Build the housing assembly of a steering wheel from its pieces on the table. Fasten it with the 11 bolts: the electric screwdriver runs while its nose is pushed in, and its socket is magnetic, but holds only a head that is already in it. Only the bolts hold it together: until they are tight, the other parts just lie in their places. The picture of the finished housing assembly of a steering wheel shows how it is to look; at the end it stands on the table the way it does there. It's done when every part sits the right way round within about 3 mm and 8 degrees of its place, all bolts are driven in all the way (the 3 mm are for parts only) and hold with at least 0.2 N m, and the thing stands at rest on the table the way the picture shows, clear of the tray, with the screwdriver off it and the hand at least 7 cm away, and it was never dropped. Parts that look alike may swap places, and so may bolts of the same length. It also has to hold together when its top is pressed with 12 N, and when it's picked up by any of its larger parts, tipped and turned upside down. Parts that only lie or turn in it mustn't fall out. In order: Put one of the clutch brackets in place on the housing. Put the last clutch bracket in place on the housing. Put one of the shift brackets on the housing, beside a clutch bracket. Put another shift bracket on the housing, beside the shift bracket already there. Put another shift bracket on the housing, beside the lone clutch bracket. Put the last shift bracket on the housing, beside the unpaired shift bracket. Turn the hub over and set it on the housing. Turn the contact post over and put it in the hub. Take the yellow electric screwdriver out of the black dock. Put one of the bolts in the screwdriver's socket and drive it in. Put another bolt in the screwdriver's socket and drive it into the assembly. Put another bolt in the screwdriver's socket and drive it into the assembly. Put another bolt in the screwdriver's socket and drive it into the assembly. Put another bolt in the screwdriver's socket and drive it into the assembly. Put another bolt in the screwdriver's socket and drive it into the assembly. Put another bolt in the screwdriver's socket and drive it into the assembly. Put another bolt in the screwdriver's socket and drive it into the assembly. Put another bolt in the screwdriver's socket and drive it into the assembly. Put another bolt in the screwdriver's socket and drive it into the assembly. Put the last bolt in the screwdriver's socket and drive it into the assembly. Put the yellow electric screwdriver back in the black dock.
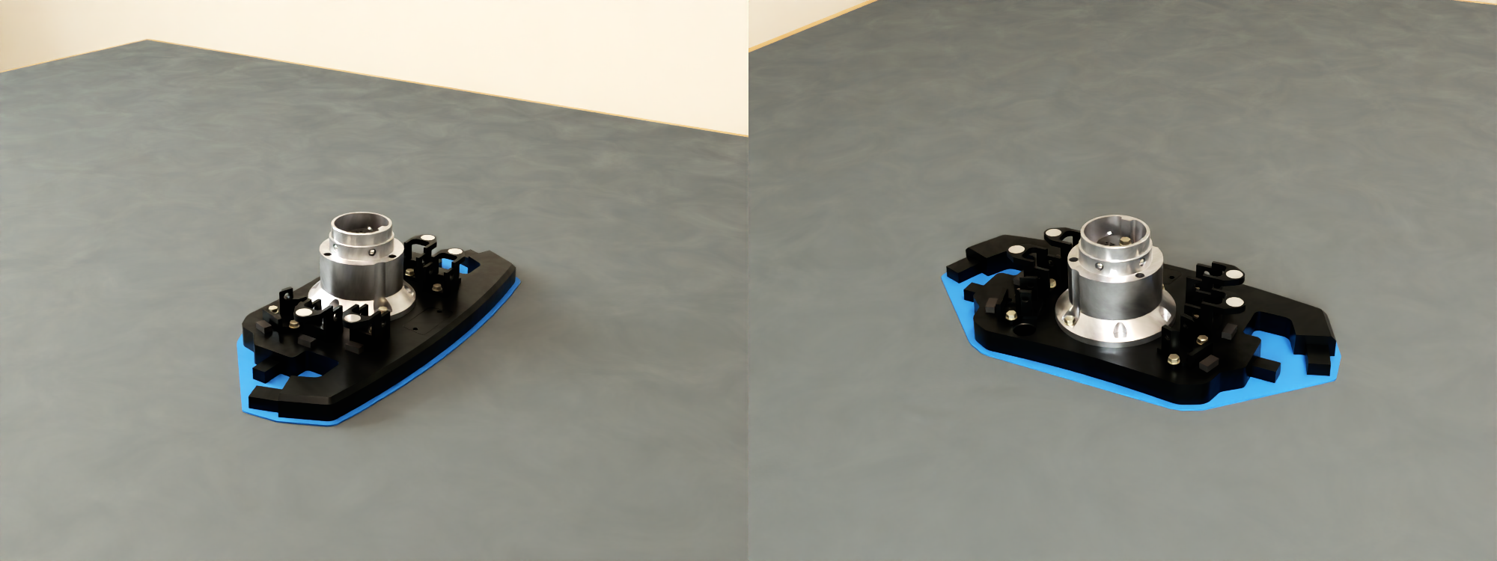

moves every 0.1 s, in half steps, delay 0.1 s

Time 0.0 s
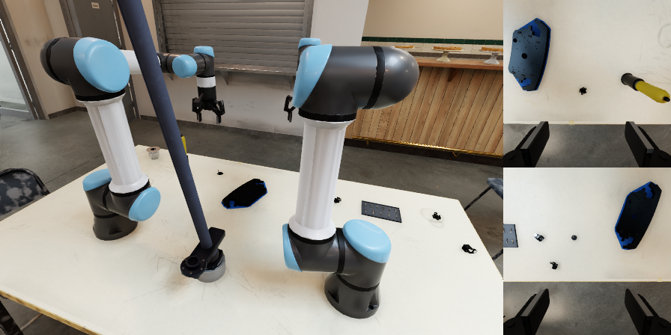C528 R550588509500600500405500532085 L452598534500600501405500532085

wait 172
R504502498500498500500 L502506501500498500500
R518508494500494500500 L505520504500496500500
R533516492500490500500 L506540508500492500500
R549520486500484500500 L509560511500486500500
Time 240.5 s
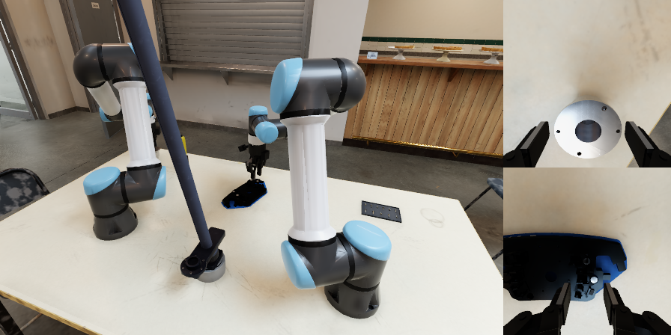C528 R505651510499600500559501581040 L363657585500600501491499600085

L500500500500500500460
L500502497498500499490
L500500500500500500490
L500500500499500502490
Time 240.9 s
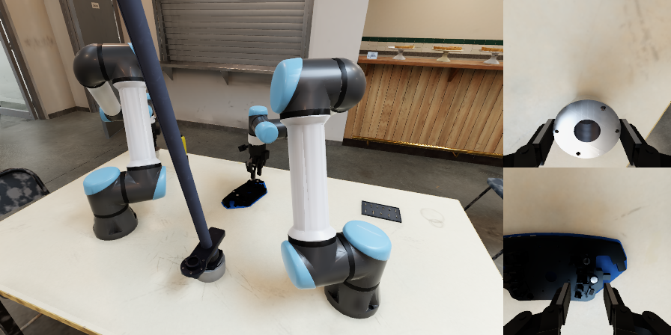C528 R505651510499600500559501581040 L363657585500600501491499600072

hold
hold
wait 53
R500500500500500500530
R500496497504500501500 L500486500
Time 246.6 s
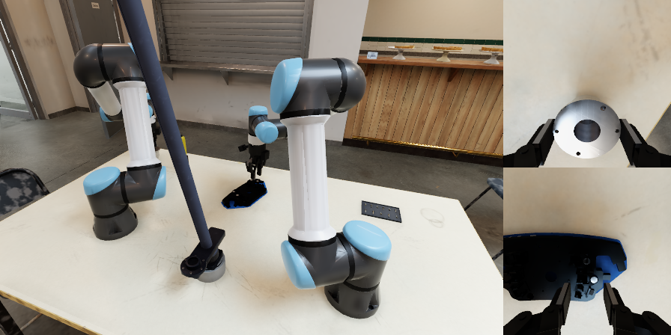C528 R505651510499600500559501581040 L363656585500600501491499600072

R501492496510502504500 L501468498
R500488494517502504500 L504446498497500497500
R499488492522502505500 L508430494490498496500
R499482489526504507500 L518412492484498497500
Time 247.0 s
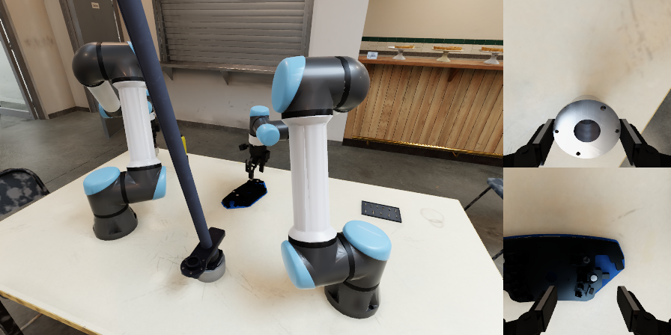C528 R505649509497600509560495580070 L363648584501600499491501600072

R500480484532504509500 L530404486478498495500
R500478482533504510500 L537400482474498493500
R502478483533504510500 L542404478471496494500
R500478484533504510500 L549412477471496494500
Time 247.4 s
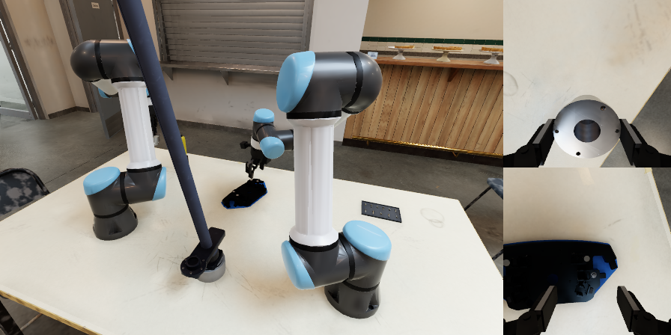C528 R505644506491594532563481575070 L370628581504598483489517598072

R500478482533504510500 L556414472471498494500
R500480482533504510500 L563420467472498492500
R500480484533504510500 L568428464472496492500
R503480484533502510500 L576434460470496492500
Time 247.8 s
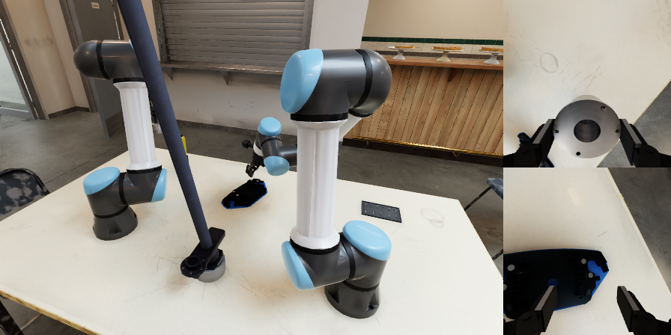C528 R506640502486584552567470568070 L381613575509594467488534593072

R503480484532502512500 L582442457470498492500
R500480484534504513500 L585450457471498494500
R500478484535504512500 L586454455471496494500
R502478486533502510500 L589462455471496494500
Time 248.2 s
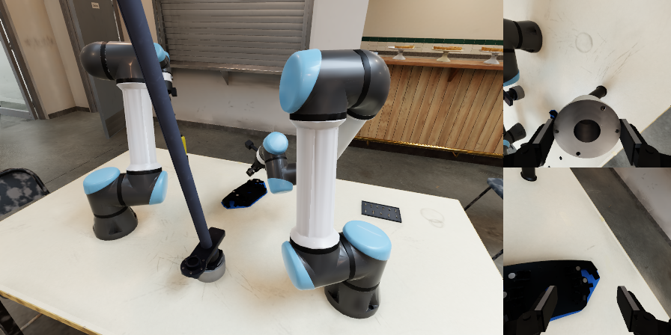C528 R506634498480564574572459555070 L401598565514584447488555583072

R502478486532502512500 L592470455471498494500
R500478487534502513500 L593476453471498494500
R499476486534502513500 L594484452471496494500
R499474486534502513500 L596492453471496494500
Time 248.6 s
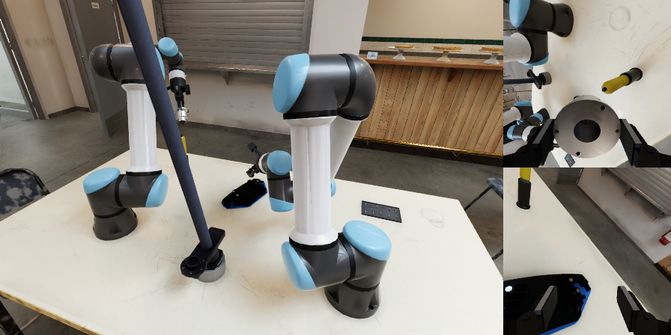C528 R507628494477543587577454543070 L420592555518571432489570570072

R499472489535502512500 L599498453471498494500
R495474496536500513500 L599506453471498494500
R492474506534500513500 L599512453470496495500
R491484519526500509500 L596518453470496495500
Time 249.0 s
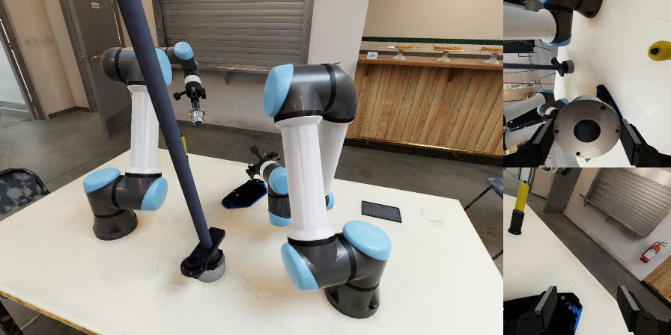C528 R506622492474518595582452531070 L442593544521555419491583554072

R491496529516500506500 L593520453473498495500
R491502529510500504500 L596526453473498495500
R492502522504500501500 L592532455473498495500
R495502515 L589540455473498495500
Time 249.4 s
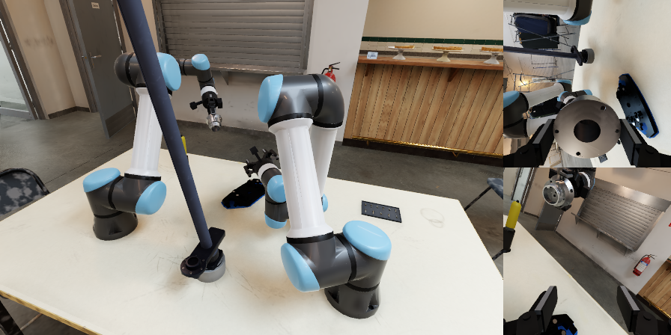C528 R504620497474506596584452526070 L462598534523537410494593537072

L586544455471496496500
L585548457471496496500
L588550457473498495500
L585554460473498495500
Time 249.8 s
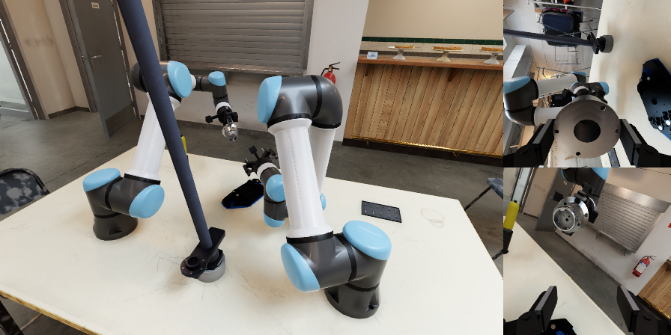C528 R504620498474506596584452526070 L481608524525518405496598517072

L578558464471498496500
L562554471476498498500
L544540477481500497500
L530528484489498498500
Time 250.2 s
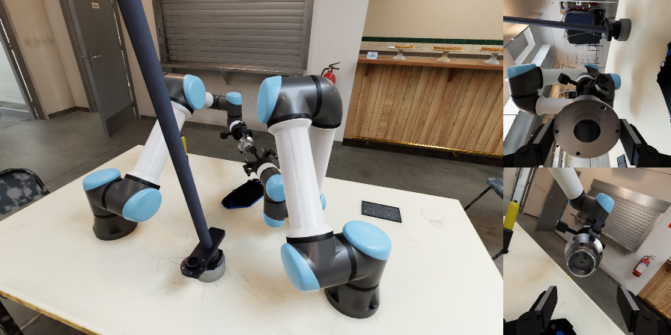C528 R504620498474506596584452526070 L496619517525499403499600499072

R500500500 L520520489493498499500
L510510495
hold
L500500500498500499500
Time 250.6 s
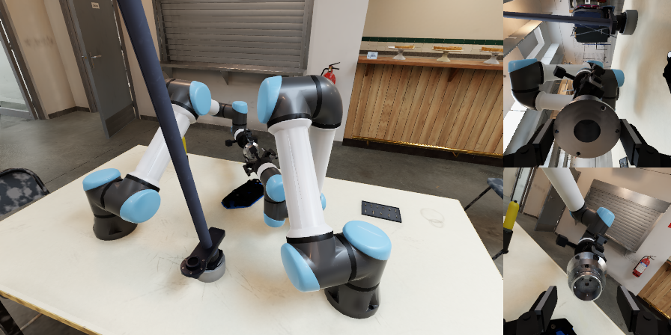C528 R504620498474506596584452526070 L499622515526495404499600494072

hold
hold
hold
L500498500
hold
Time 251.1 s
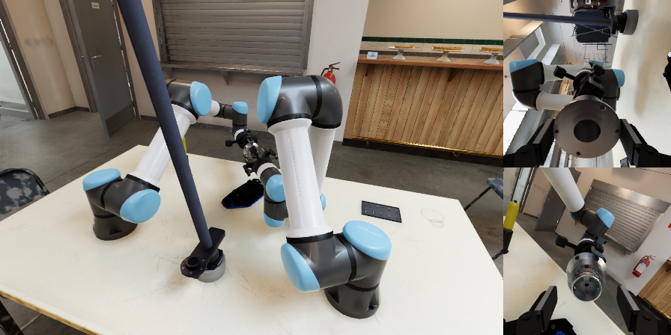C528 R504620498474506596584452526070 L500622515526494404500600494072

hold
R500502503
R498502511
R496504520
R494504532
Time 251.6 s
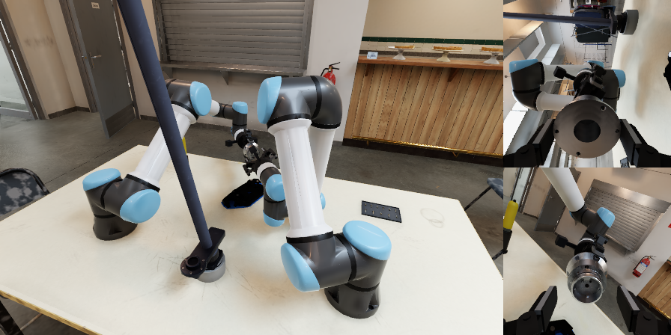C528 R503621501474506596584452526070 L500622515526494404500600494072

R493504536
R494502532
R496502523
R497502513
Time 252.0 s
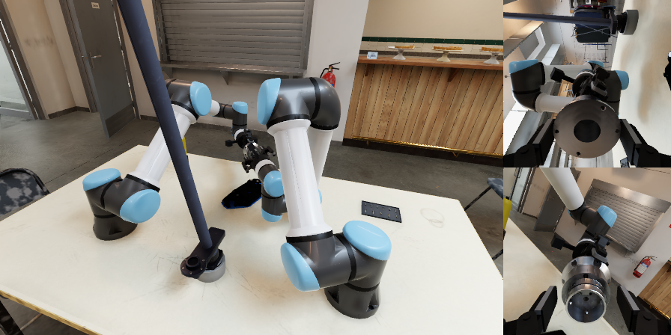C528 R502622508474506596584452526070 L500622515526494404500600494072

R496500507
hold
R500500503
R502500501500500500460
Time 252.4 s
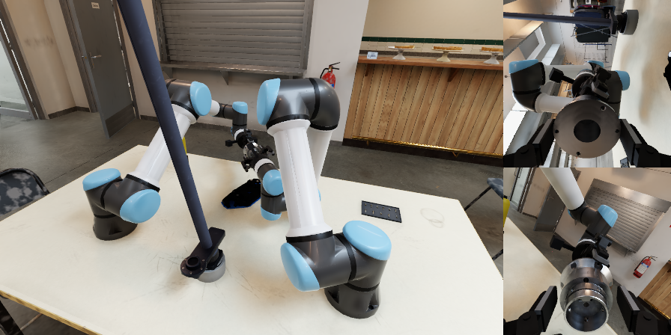C528 R502622509474506596584452526070 L500622515526494404500600494072

R500500500500500500460
R500500500500500500460
R500498500500500500490
R500498500500500500490
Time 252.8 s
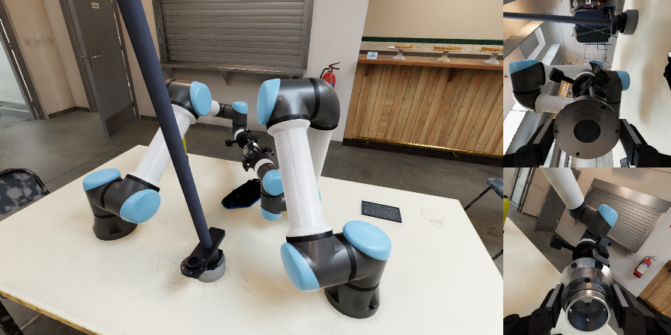C528 R502622509474506596584452526055 L500622515526494404500600494073

R500500500500500500490
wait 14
L502500501500500500514
hold
R500498500
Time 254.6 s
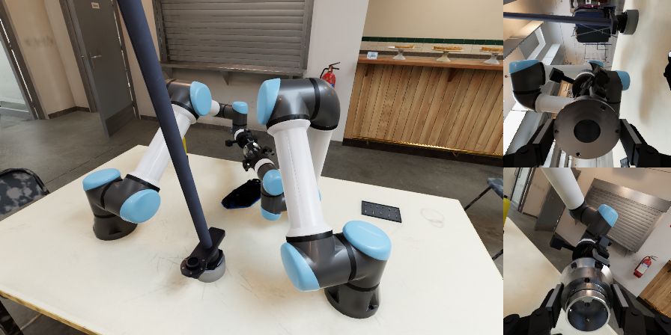C528 R502622509474507596584452526055 L500622515526494404500600494085

hold
L499500502
L496500507
L494502519
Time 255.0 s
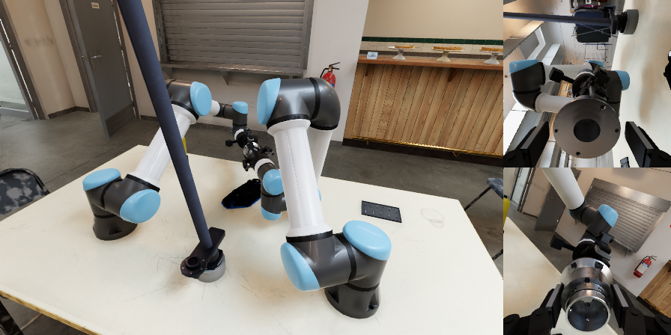C528 R502622509474507596584452526055 L500622515526494404500600494085

L490504536
L486504546
L490502539
L492502525
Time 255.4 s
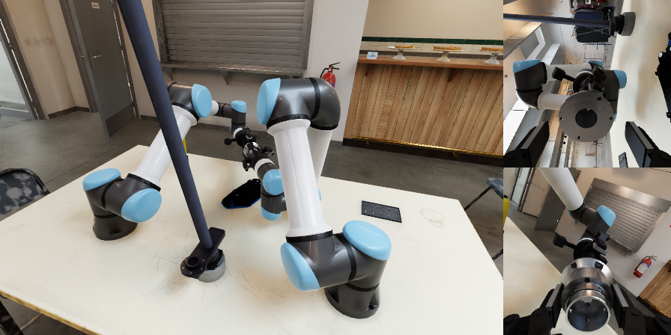C528 R502622509474507596584452526055 L497623523526494404500600494085

L495502512
hold
hold
hold
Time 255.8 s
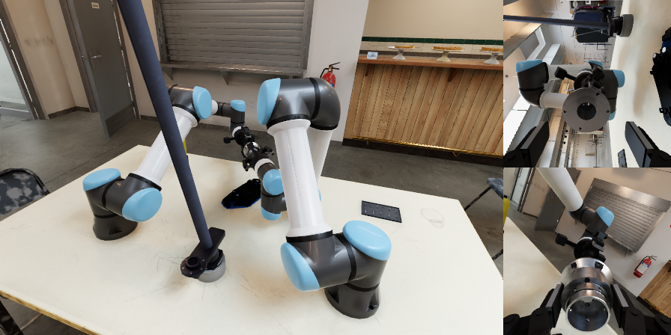C528 R502622509474507596584452526055 L496623526526494404500600494085

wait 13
R500500500498500499500 L497498500500500503500
R500504500494500498500 L490496502502500510500
R500508497488500495500 L480496504506500518500
R498512493480500493500 L469492505508500528500
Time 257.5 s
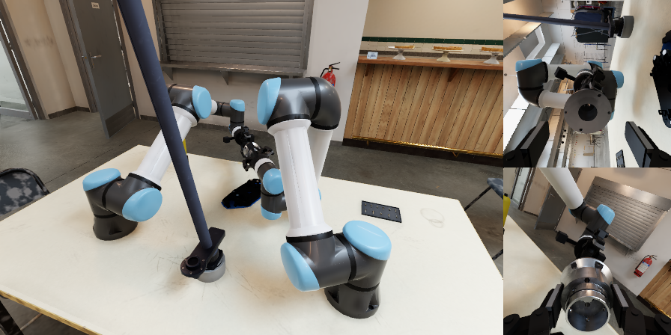C528 R502623509474510596583452527055 L495623526526496404495600495085

R497514492474500491500 L459488507511500536500
R497518492469500489500 L451486508515498544500
R496520489466498487500 L444484507515496550500
R496520486462498486500 L441484507517494551500
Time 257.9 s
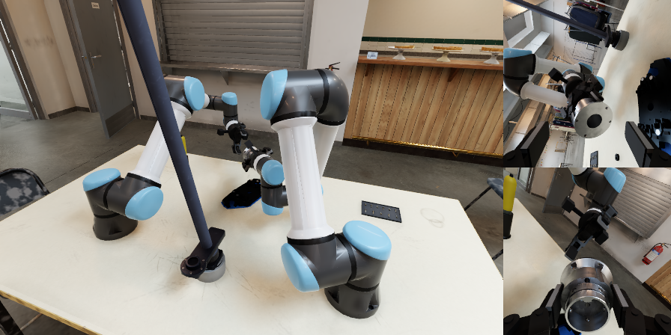C528 R501626507475527593580452536055 L487621527526509404470596501085

R496520486462498486500 L442486508517492551500
R496518486464498487500 L442486508517488551500
R496518483464498487500 L442486508518486550500
R496518483464498487500 L442484508516486548500
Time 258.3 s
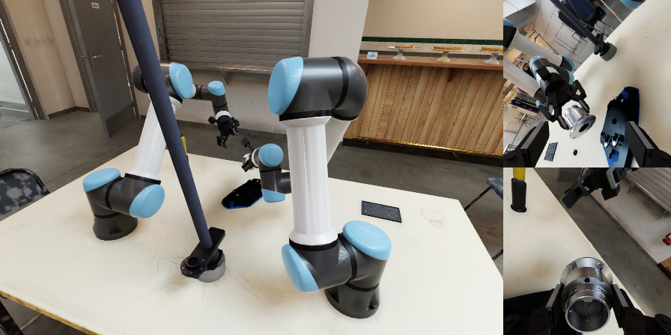C528 R500631504478557579574457551055 L472617529525532409432573507085

R496520486464498487500 L444484507516484548500
R496520486464496487500 L442486508518480547500
R497518485465496488500 L442484508518478547500
R497516485465496488500 L441484510518476547500
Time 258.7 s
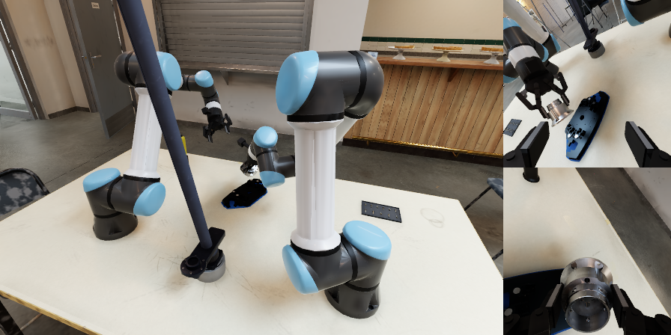C528 R499636501484578561569465564055 L460614531523551417410544502085

R496518486462496489500 L441486510517476544500
R496516489462498489500 L441486510517474541500
R498518490465498488500 L444486510519470540500
R499520489465496488500 L443486511520468538500
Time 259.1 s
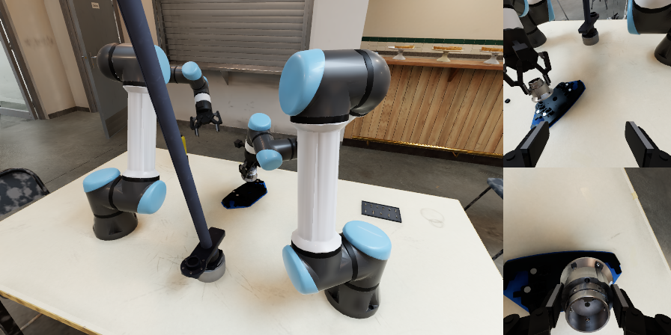C528 R498640499489591539565477572055 L448611533520565427402517488085

R499520492464496490500 L441486513520468538500
R501520493462496491500 L441486513518466537500
R501522493465496491500 L443486511520464535500
R500520494474496493500 L443484511519462533500
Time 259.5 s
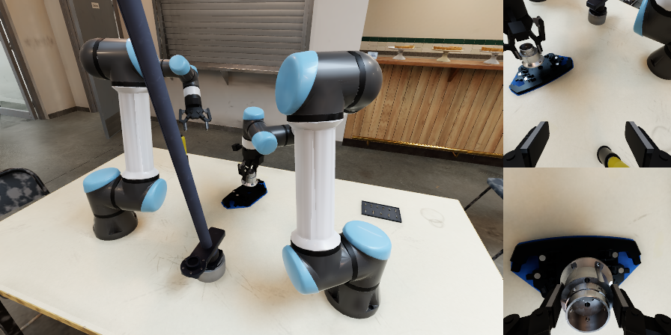C528 R498646497497599510561494579055 L434608536516581444409490460085

R500520497485498495500 L443484511521462531500
R500522500 L443484511522460530500
R500518500 L443484511522460527500
R500508500500500500500 L443484511522460524500
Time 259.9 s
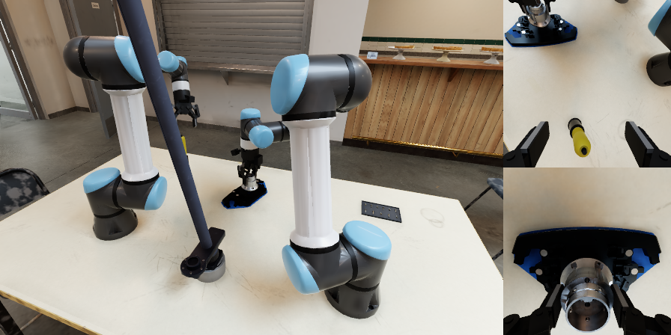C528 R498650496500600500560500580055 L421604539511592461430480432085

R500500500 L441484513523458522500
L443484511524458521500
L441484510524456518500
L442484508524456515500
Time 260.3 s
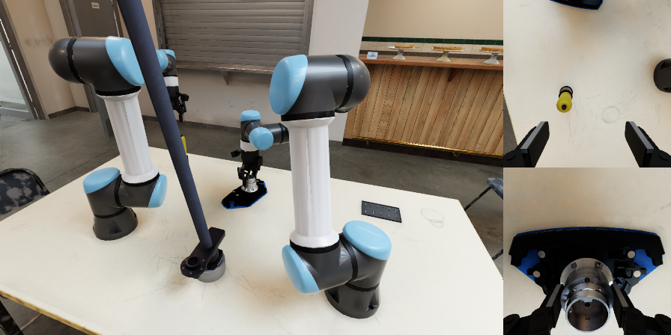C528 R498651496500600500560500580055 L408601542506598480459484410085

L447484510524458512500
L455486509521466510500
L468490507515476507500
L480494504510486504500
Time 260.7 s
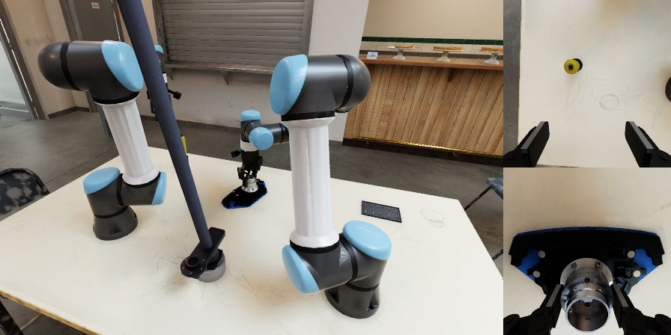C528 R498651496500600500560500580055 L397598544501600497488497401085

L487496502506492502500
L494498500503496503500
hold
hold
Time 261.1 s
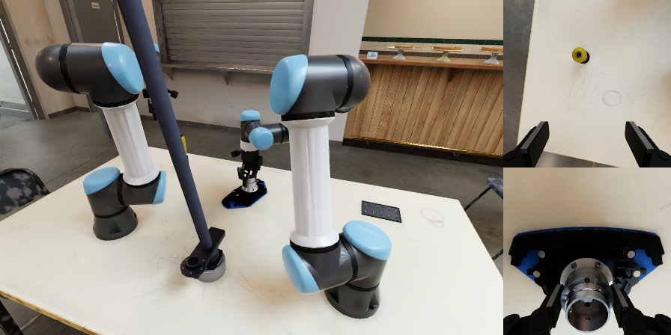C528 R498651496500600500560500580055 L395597544500600501494501400085

hold
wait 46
R499504502500502500500
R496514502500506500500
R496522502500506500500
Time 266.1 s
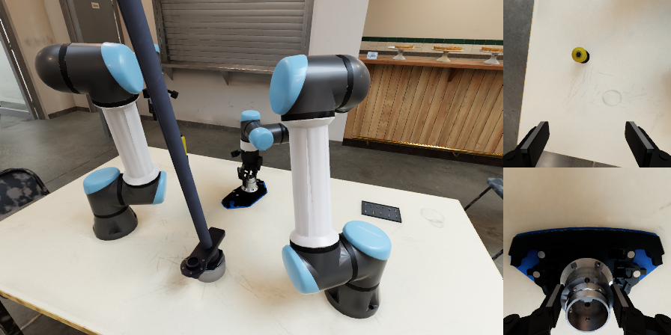C528 R498652497500600500561500579055 L395597544500600501493501400085

R497524500
R498522499
R500514500
R501506498
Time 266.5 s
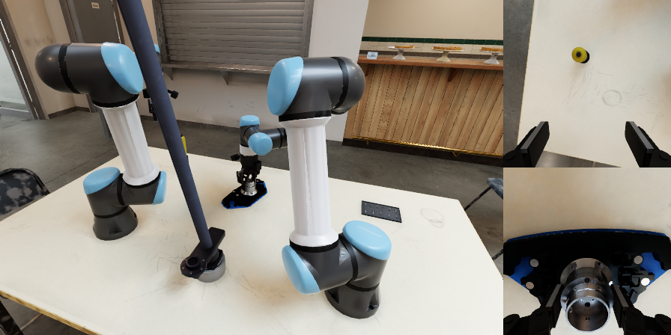C528 R497657497500600500563500578055 L395597544500600501493501400085

hold
hold
hold
R500502500
hold
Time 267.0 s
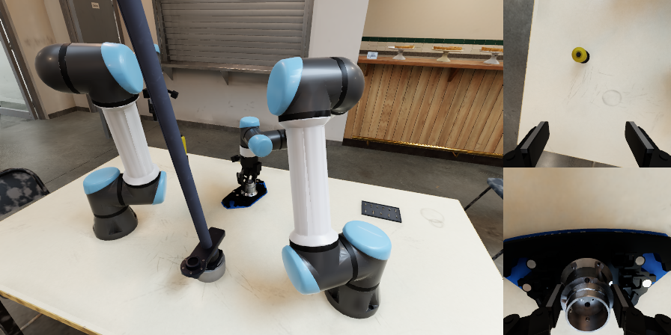C528 R498657497500600501563499578055 L395597544500600501493501400085

hold
hold
hold
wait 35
R498500499500498500500
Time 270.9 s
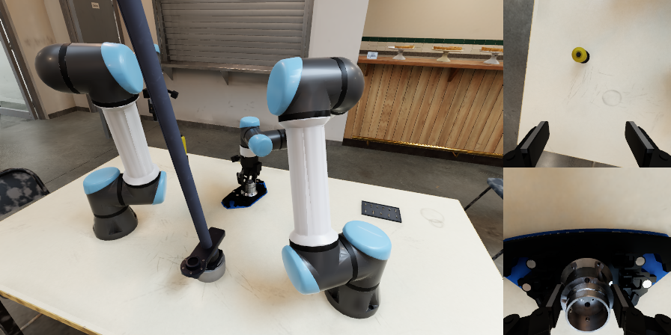C528 R498657497500600500562500578055 L395597544500600501493501400085

R498502499500494500500
hold
R500500500499504502500
R500500500499506502500
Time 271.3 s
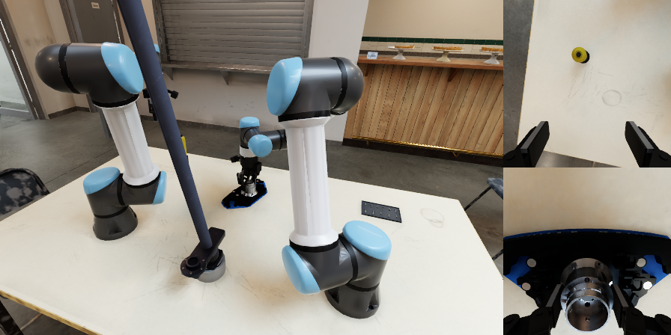C528 R498658497500600501562500579055 L395597544500600501493501400085

R500500500500500500500
hold
R500502500
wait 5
R500502500499500502500
hold
hold
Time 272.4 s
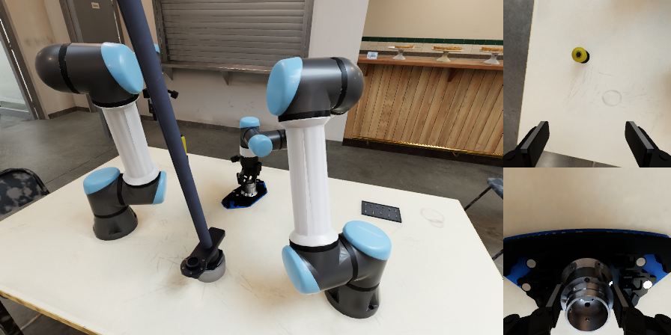C528 R498658497500600501561500579055 L395597544500600501493501400085

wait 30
R500500500500500500500
R500500500500500500515
R500500500500500500508
hold
hold
R500496500
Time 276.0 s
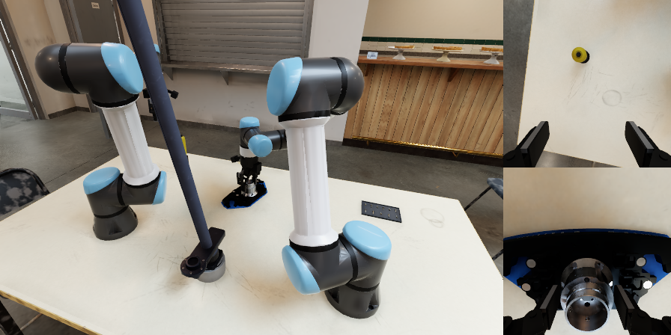C528 R498658497500600501561499579064 L395597544500600501493501400085

R500490500
R500478500
R500462500
R500454500
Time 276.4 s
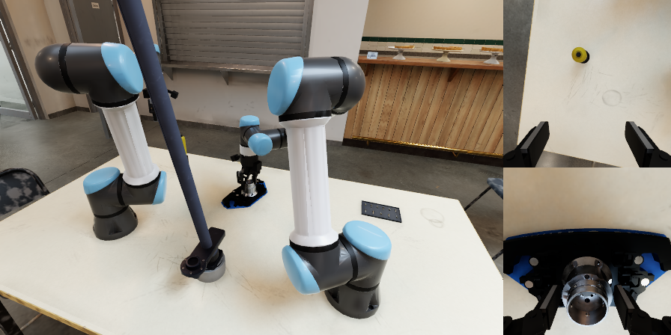C528 R498654496500600501561499579064 L395597544500600501493501400085

R500466500
R502478501
hold
R500498500
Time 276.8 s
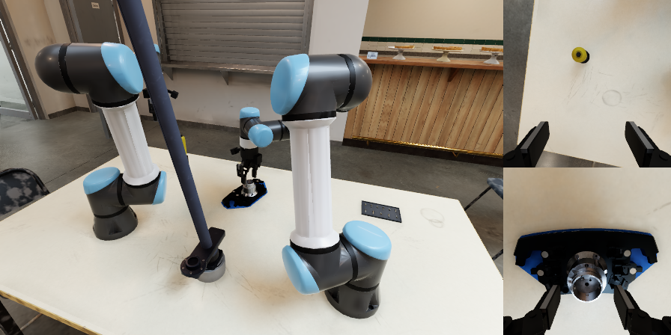C528 R498648497500600501561499579064 L395597544500600501493501400085

hold
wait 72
R507496501
R520490501500502500500
R536480502500506500500
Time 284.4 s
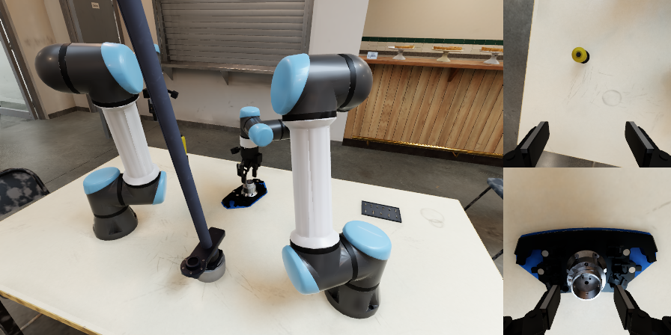C528 R499647497500600501562499579064 L395597544500600501493501400085

R551474499500508500500
R568470498500508500472
R584468498500510500500
R592468500498510499500
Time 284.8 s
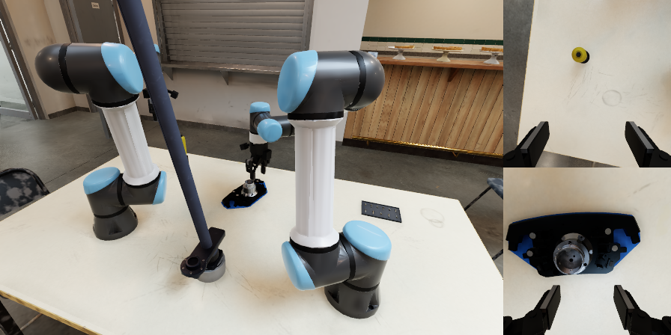C528 R512641497500600501566499575040 L395597544500600501493501400085

R599472501498512499500
R600480504498512499500
R599490501498512499500
R597504501498510499500
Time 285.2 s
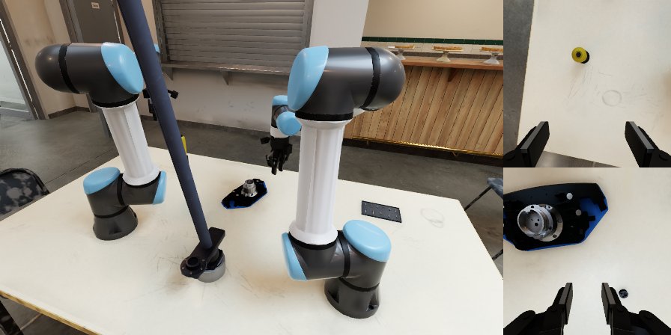C528 R530636497499600501572500570036 L395597544500600501493501400085

R598518503498510499500
R589540501498512499500
R578560499500512497500
R558568500500510497500
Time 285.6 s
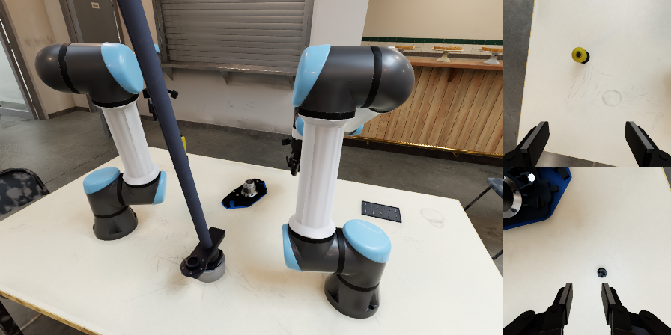C528 R551640497499600500577501563036 L395597544500600501493501400085

R536562502501508498500
R517550502
R506534502
R500518500
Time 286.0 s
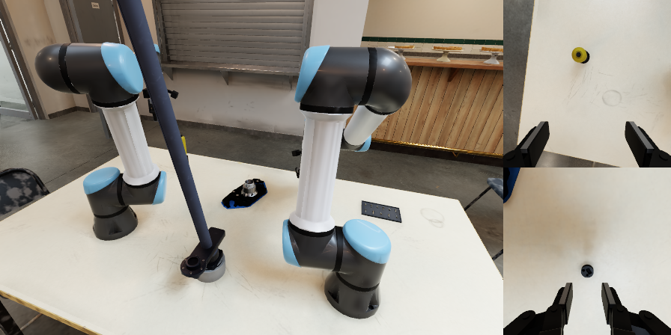C528 R560654497499600500581500559036 L395597544500600501493501400085

R499506502500500500500
hold
R500500500
hold
